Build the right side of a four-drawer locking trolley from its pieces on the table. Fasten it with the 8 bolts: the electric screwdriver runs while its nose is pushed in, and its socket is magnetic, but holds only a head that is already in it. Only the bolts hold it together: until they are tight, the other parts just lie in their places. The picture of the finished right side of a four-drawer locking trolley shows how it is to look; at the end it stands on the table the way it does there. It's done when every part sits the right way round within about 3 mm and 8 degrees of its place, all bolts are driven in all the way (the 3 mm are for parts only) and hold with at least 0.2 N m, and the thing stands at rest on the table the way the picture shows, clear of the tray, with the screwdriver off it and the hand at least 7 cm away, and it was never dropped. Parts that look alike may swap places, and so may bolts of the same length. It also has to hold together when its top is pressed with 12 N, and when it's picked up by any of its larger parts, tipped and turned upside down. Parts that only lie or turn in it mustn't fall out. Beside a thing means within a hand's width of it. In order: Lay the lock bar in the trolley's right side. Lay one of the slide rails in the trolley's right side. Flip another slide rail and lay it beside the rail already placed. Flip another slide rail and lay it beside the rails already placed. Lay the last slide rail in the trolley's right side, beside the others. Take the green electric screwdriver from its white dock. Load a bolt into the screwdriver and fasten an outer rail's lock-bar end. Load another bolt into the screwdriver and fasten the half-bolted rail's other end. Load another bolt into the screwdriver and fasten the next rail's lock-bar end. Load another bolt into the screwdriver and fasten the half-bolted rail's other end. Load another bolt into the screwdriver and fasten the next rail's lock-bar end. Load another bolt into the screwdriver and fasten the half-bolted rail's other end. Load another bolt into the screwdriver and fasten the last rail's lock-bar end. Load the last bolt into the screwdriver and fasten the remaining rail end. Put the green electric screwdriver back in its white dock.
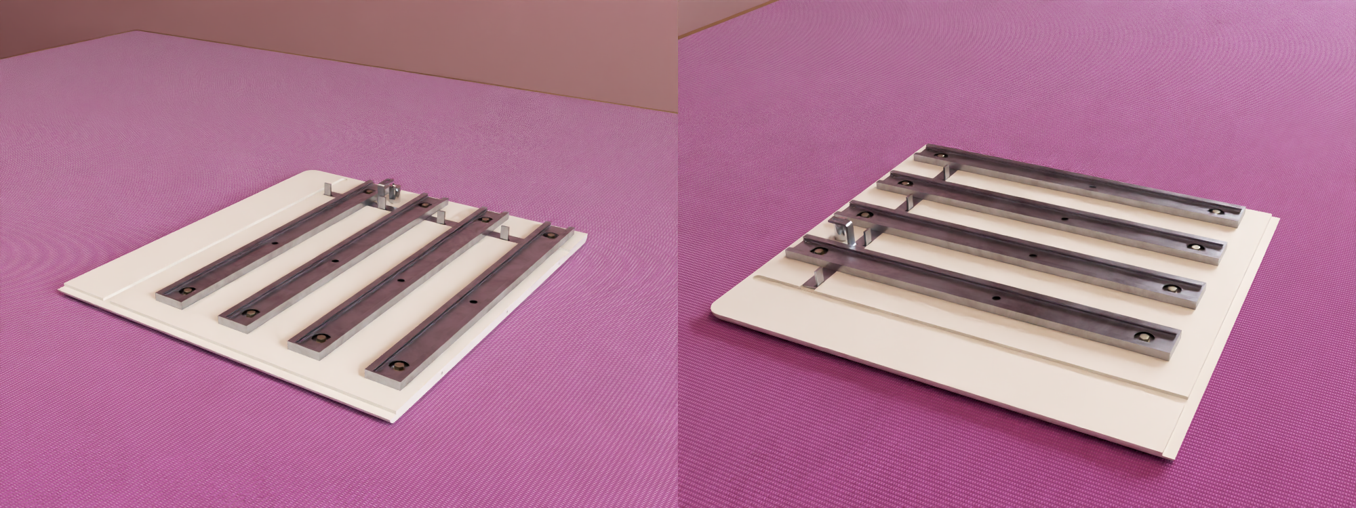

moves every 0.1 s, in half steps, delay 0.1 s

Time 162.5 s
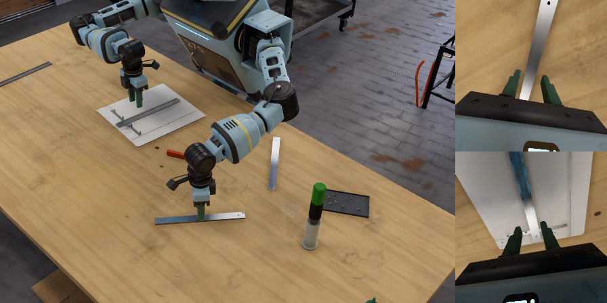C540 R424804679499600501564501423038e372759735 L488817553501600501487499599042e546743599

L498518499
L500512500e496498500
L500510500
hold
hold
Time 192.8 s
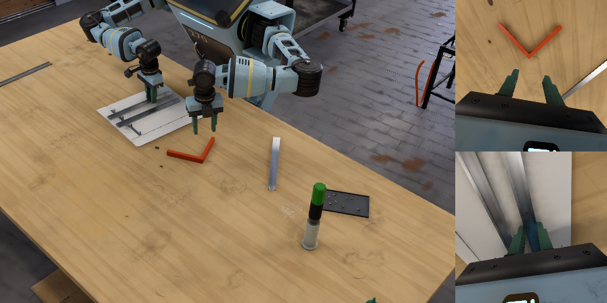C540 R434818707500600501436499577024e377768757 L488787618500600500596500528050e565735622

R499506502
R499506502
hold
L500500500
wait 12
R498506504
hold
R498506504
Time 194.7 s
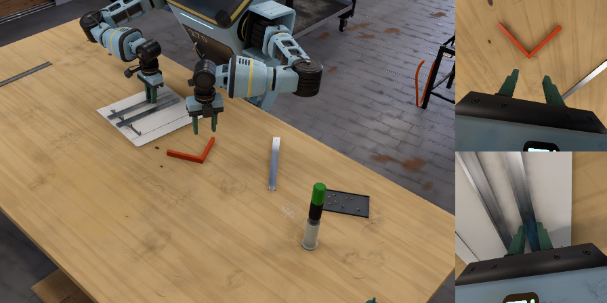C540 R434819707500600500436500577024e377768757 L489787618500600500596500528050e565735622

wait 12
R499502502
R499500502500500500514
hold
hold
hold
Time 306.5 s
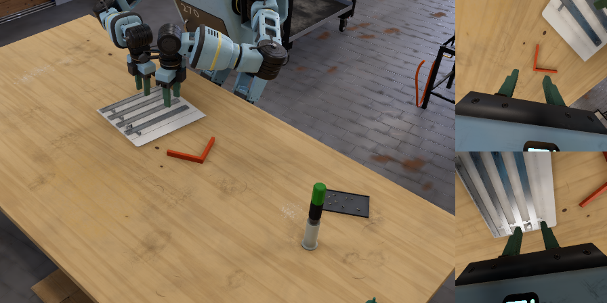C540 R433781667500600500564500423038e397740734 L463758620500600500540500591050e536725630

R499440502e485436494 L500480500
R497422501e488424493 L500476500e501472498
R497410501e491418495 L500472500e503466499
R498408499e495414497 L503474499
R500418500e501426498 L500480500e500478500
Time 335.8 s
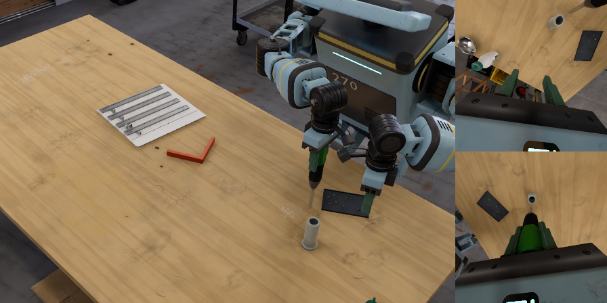C540 R564750537500600501435501424033e536708608 L592749502500600500540500592050e666714513

B492473500
B491470500
B490468500
B490466501
B489464501
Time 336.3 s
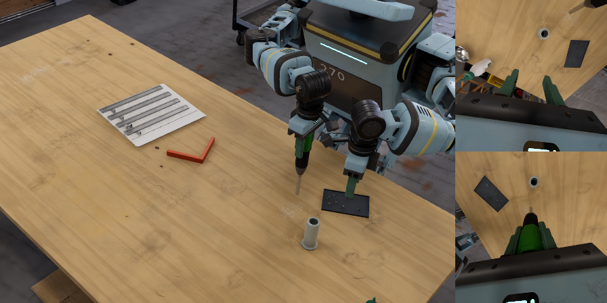C540 R556749552500600501436501424033e528708623 L584749517500600500540500592050e657714528

B489463500
B489462500
B488462500
B488461500
B488461500
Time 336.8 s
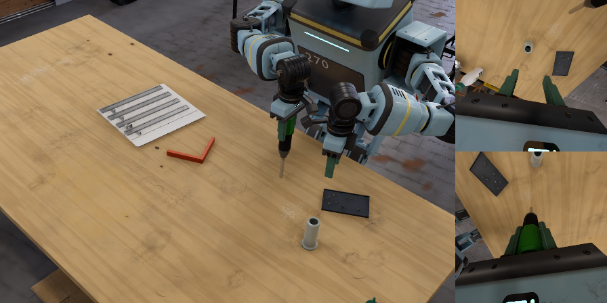C540 R545750571500600501436501424033e517709641 L573749536500600500540500592050e647714547

B489462500
B489463500
B489465500
B490467501
B491468500
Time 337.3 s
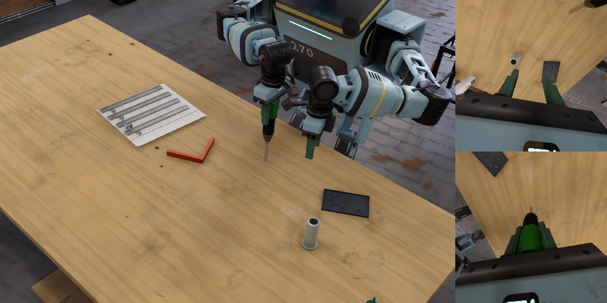C540 R535749588500600500436500423033e507708659 L563749553500600500540500592050e636714564

B491470500
R500498500 B492474500
B493477500
B494480500
B495483500
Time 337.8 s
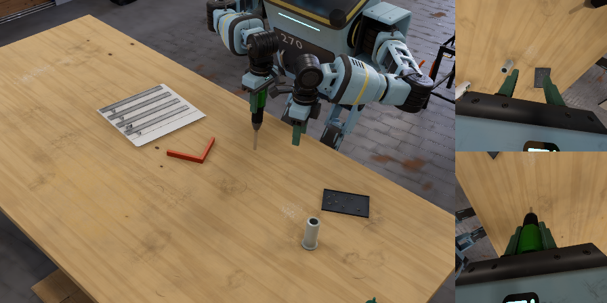C540 R528749601500600500436500423033e499708671 L555749566500600500540500592050e629714577

B496487500
B497491500
B499495500
hold
hold
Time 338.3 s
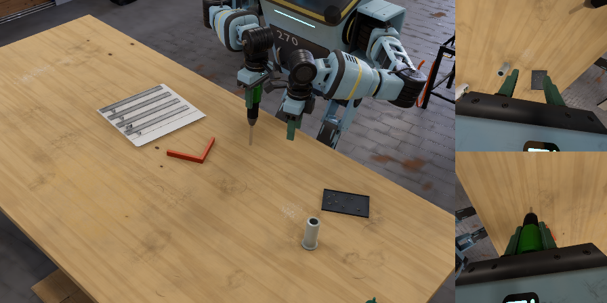C540 R525749605500600500436500423033e497708675 L553749570500600500540500592050e627714580

hold
hold
hold
hold
hold
hold
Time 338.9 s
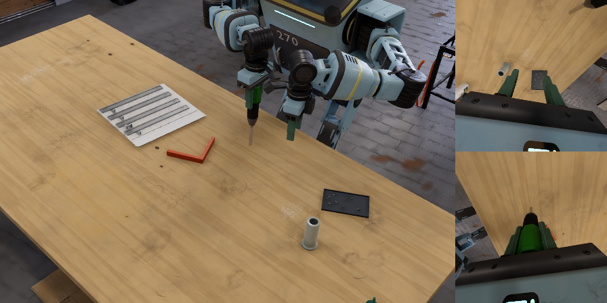C540 R525749604500600500436501423033e497708675 L553749569500600500540500592050e627714580

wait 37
R499498502 L502502501500500500503
R494500508499502497500 L509506500
R484502517498506495500 L518514500500500500491
R470504531496512491500 L532524504
R458508545496518486500 L547532505500500500489
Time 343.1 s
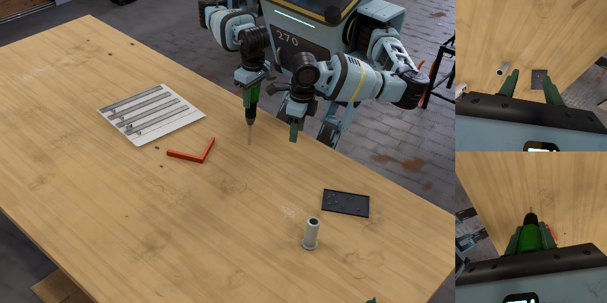C540 R522750608504600499432501426033e490710678 L557752570500600500540500592044e631716581

R445514557494522481500 L563544504
R438516565492524480500 L572552505500500500493
R432518568492526480500e409536590 L574558505
R428516568493528478500 L576558506500500500493
R428516568493528478500 L580556504
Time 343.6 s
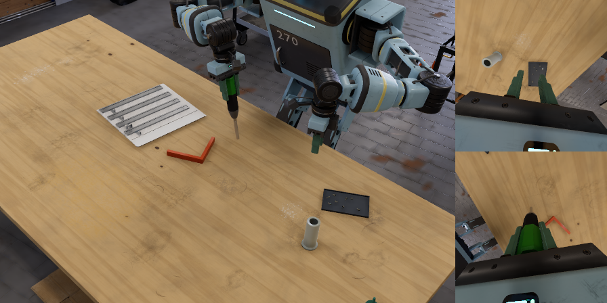C540 R505755625520597489418511444033e466721700 L576766571500600499540501592024e651721585

R428516568493526478500 L584558504501500498493
R428514566493526478500e447532608 L583558506
R428514568493526478500 L578558507502500501495
R431512570492526480500 L570550505
R431508570492528480500 L560542502500500500500
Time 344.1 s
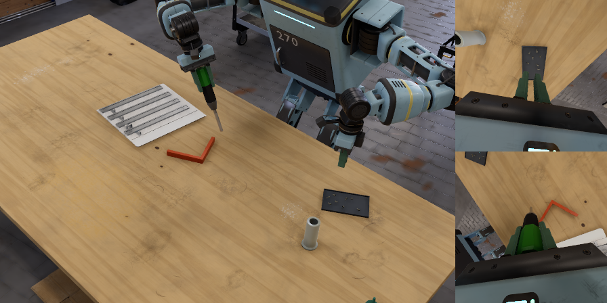C540 R486760643535591475410525464033e452730730 L597781572500600500539500592012e671723594

R429512569493528478500 L545534501
R426514567493526478500e494514610 L529522502500500500497
R426516567492526480500 L518512500
R428514566491526479500 L511508501
R430514567491526479500
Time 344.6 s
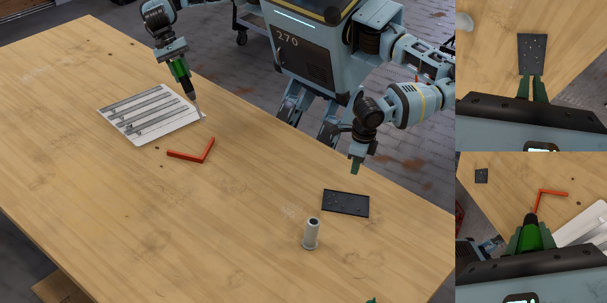C540 R467764661543580459410541485033e451735759 L604787573500600500539500592009e677722598

R427512565492528480500
R428516563493528478500e519490580
R433514562493526478500
R440516552493524483500
R456516536494518486500
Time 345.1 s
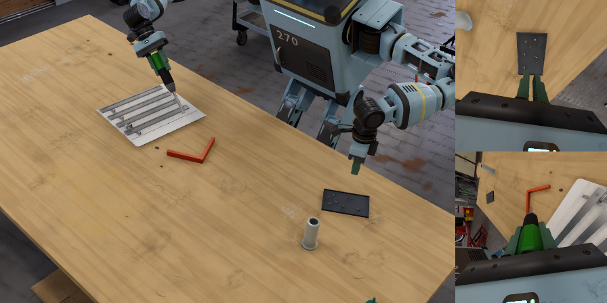C540 R448768678545569443418557503033e456733779 L604787573500600500540500592009e677722598

R483518507498510492500
R500518487
R507514483
R505506491498500499500
hold
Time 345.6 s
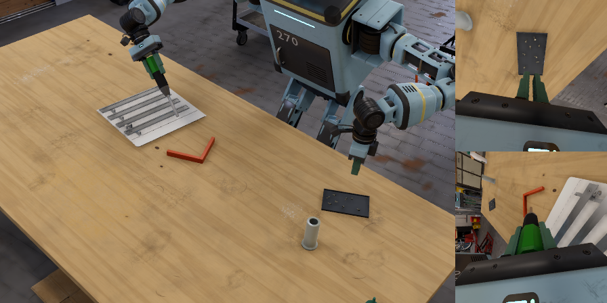C540 R446772677545567440420559506033e456735779 L604787573500600500539500592009e677722598

hold
hold
hold
hold
R500498500
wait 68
L500502500
L498508499500496500500
L496520500500488500500
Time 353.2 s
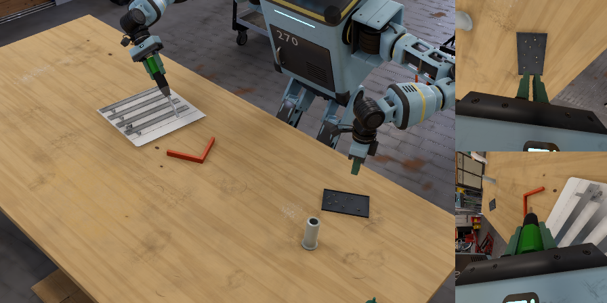C540 R447772677545566440420560506033e456735779 L604787573500600500539500592009e676722598

L488538501500480500500
L483554502500470500500
L478570504501462498500
L478576504500458500500
L482568504498462499500
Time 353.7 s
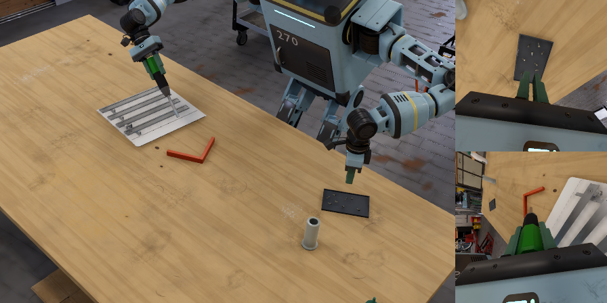C540 R447772677545566440420560506033e456735779 L600801573501600501514499599009e670727594

L489554503498472499500
L492544502500486500500e482510491
L496538500
L498532499
L502528501
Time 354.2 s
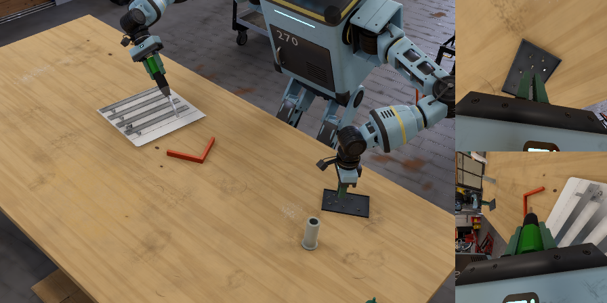C540 R447772677545566440420560506033e456735779 L597815574501600501497499600009e666731592

L500518500
L502510501
hold
hold
hold
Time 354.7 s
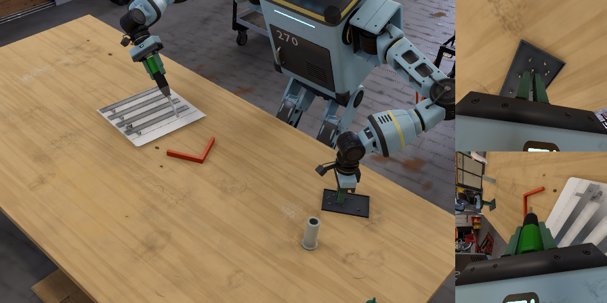C540 R447772677545566440420560506033e456735779 L598818574501600501497499600009e665731592

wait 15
L500504500499498502500
L500508500
L502508501
L502508501
L500508500
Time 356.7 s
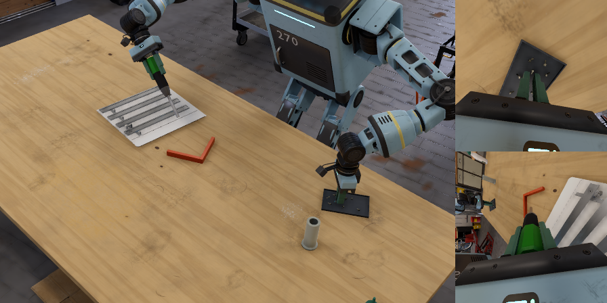C540 R447772677545566440420560506033e456735779 L598819574500600500496500600009e665732592

L500508500
L500506500
L503506499
hold
hold
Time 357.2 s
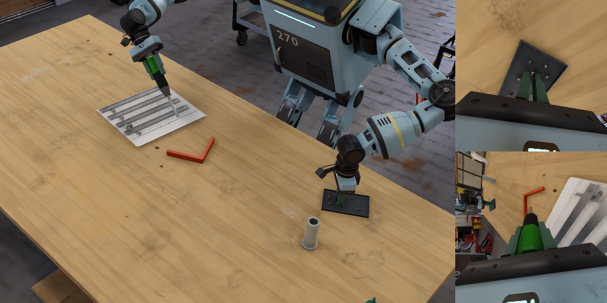C540 R446772677545566440420560506033e456735779 L598821574500600500496500600008e665732592

hold
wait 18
L500502500500500500491
hold
hold
hold
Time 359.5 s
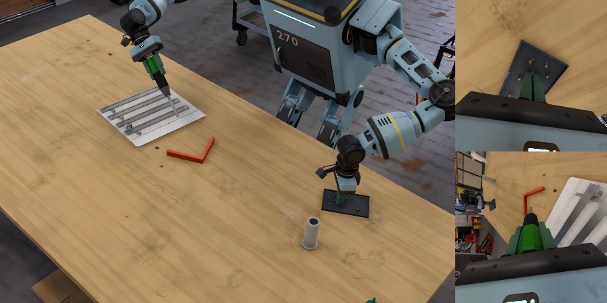C540 R447772677545566440420560506033e456735779 L598821573500600500496500600001e665732592

L502500501
L502492501
L502482501
L497468501
L494462503
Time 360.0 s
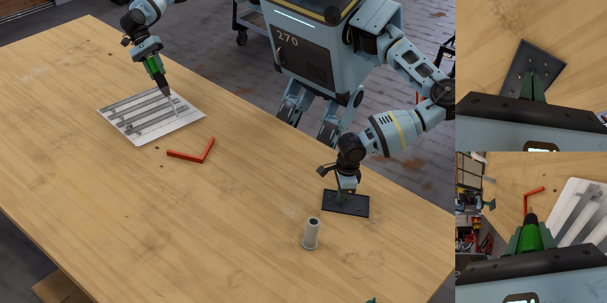C540 R447772677545566440420560506033e456735779 L598817574500600500496500600001e666731592

L473458517503506504500
L449456532504512509500
L426458542505516512500
L413462549507518513500e455502478
L405472551507520513500
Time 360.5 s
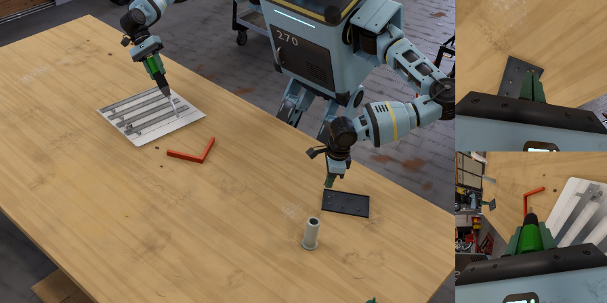C540 R447772677545566440420560506033e456735779 L583806582492600504508496600001e661731589

L404482553507522513500
L402492557508522515500
L402498557508520515500
L403502555507520513500
L405504556507520513500e421522487
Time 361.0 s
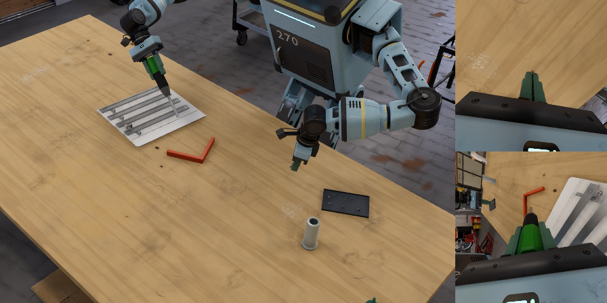C540 R447772677545566440420560506033e456735779 L556804597482598513528492596001e642737584

L405504556506518514500
L403504559506520514500
L403502559506520514500
L403504559506520514500
L404504557506520514500e416520512
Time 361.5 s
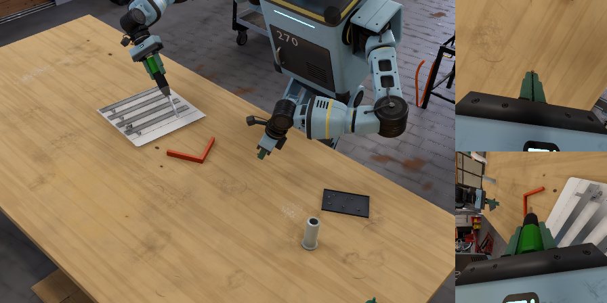C540 R447772677545566440420559506033e456735779 L530805612474594523546491588001e620743584

L402504557508520515500
L403502555508518515500
L405502556507518513500
L405502556506520514500
L405502558506520514500
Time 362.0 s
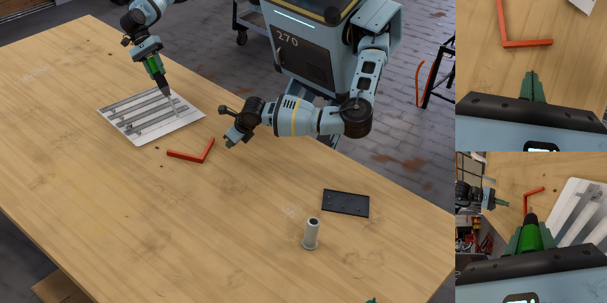C540 R447772677545566440420559506033e456735779 L504806627467588535562493578001e596749591

L406504557506520514500
L407502555506518514500
L408504553506518514500
L415504550505518512500
L431502540503514511500
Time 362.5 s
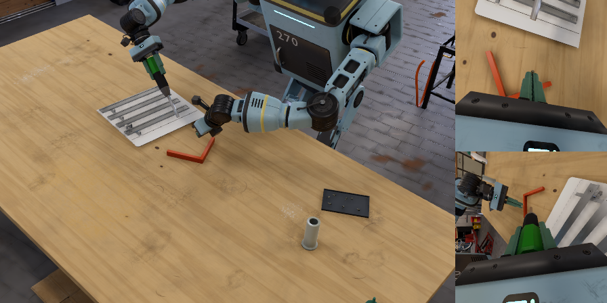C540 R447772677545566440420560506033e456735779 L479807642464581546576497565001e574753606

L447500531504510509500
L467500519503506506500
L480500512501504503500
L491500504499502502500
hold
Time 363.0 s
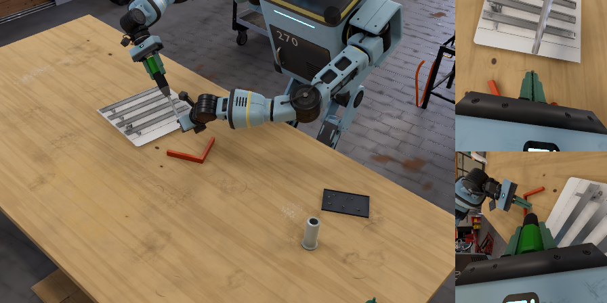C540 R447772677545566440420560506033e456735779 L470807647463579550580499560001e566753614

hold
hold
hold
hold
hold
hold
hold
hold
hold
hold
hold
L500500500
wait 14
R503500499
R506506497
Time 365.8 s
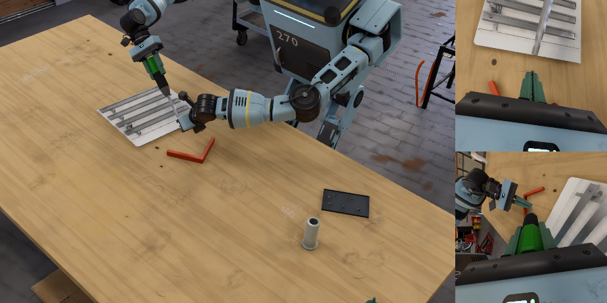C540 R447773677545566440420560506033e456736779 L470807647463579550580500560001e567753614

R510514494
R515518490
R516518488
R512514490
R508508493 L500498500
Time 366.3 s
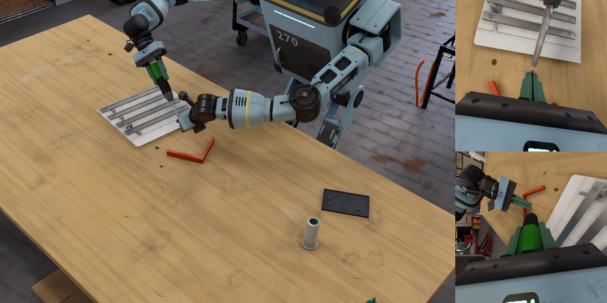C540 R450777674545566440420560506033e456738778 L470807647463579550580500560001e567753614

R506504494
R505504496
R504502497
R504500497
hold
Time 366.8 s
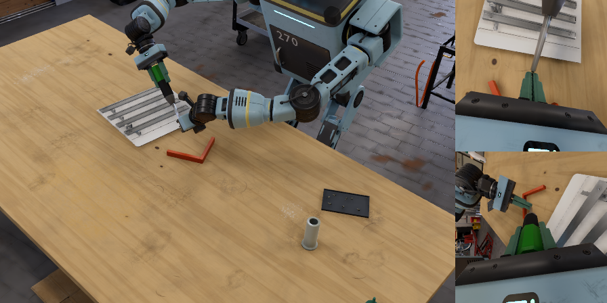C540 R451778673545566440420559506033e456738777 L470807647463579549580499560001e567753614

R504498497
R505496496
R506494494503502499500
R506492492508504498500
R508488489514508499500
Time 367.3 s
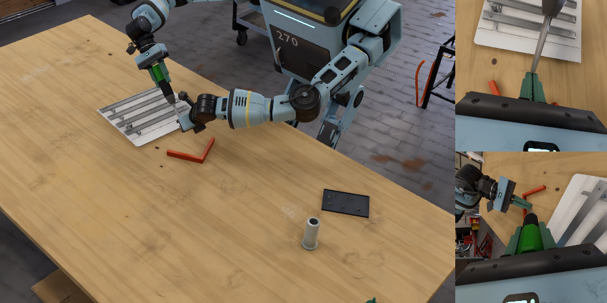C540 R452777672544568441420559510033e456738776 L470807647464579549580499560001e567753614

R511484483522514498500
R512480482526518498500
R512482482527520496500e487482468 L499496502
R510486485524524493500
R506494492520526488500
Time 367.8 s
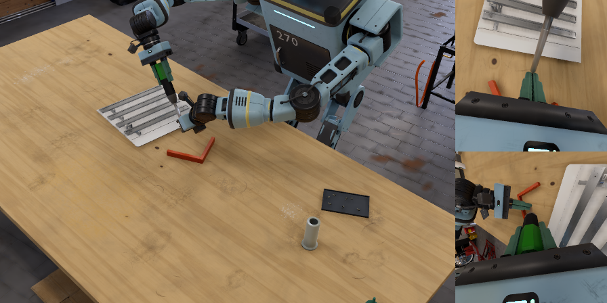C540 R454773668537580452425556536033e453734769 L470807647463579549580500560001e567753614

R503500499516530483500
R502502501512530482500
R502502501514530482500
R501502498515530481500
R501502498515530481500
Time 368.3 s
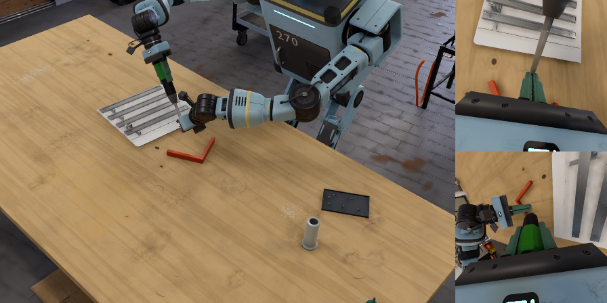C540 R455773668537580452449560562033e452734769 L470807647464579549580499560001e567753614

R503502499514530482500
R503500499514530482500
R503500499514530482500
R501500498514532482500
R500500500515532481500
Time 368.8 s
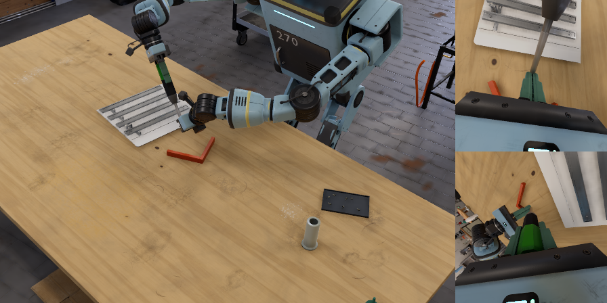C540 R455773668536580452480557580033e452733769 L470807647463579549580499560001e567753614

R500500500512530482500
R502500501511528483500
R503500499512526486500
R501500498508520489500e497492496
R498500499506512492500
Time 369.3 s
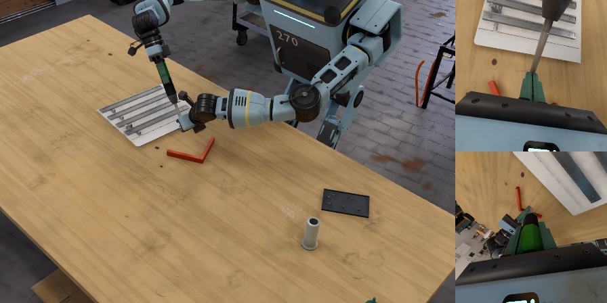C540 R455773668536580452508548587033e452733769 L470807647463579549580500560001e567753614

R498498499503506495500
R500498500501504498500
hold
hold
hold
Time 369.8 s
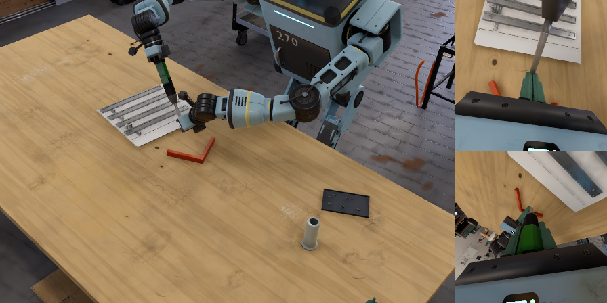C540 R455773668536580452513547587033e452732769 L470807647463579549580500560001e567753614

hold
hold
hold
hold
hold
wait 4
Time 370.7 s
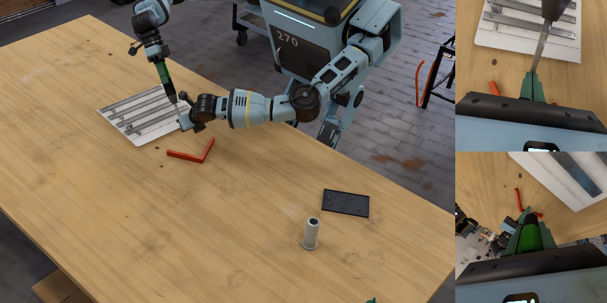C540 R455773668536580452513547588033e452732769 L470807647463579550580500560001e567753614

hold
hold
hold
hold
hold
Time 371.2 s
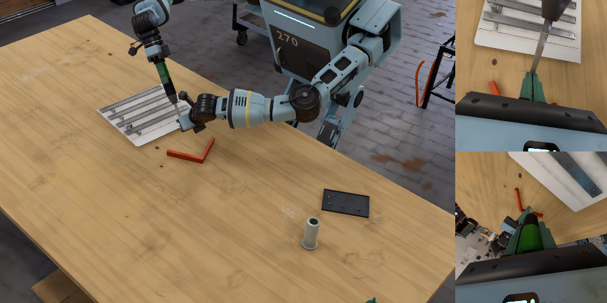C540 R455773668536580452513547588033e452732769 L470807647463579550580500560001e567753614

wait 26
L500502500500500500514
L500502500500500500508
hold
hold
hold
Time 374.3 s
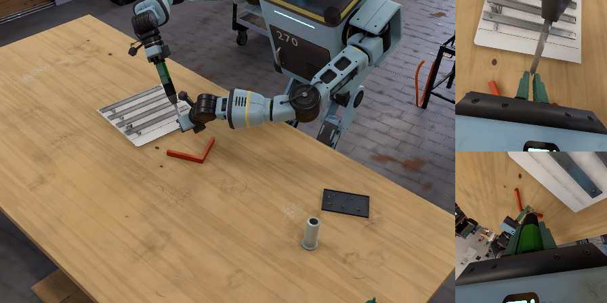C540 R455773668536580452513547588033e452732769 L470807647463579550580500560009e566753614

R498490504 L505494496
R494482511500500500500 L507486490
R486474513 L514478482
R481472510501496503500 L523474478500502500500
R473476504506488510500 L540480472496508500500
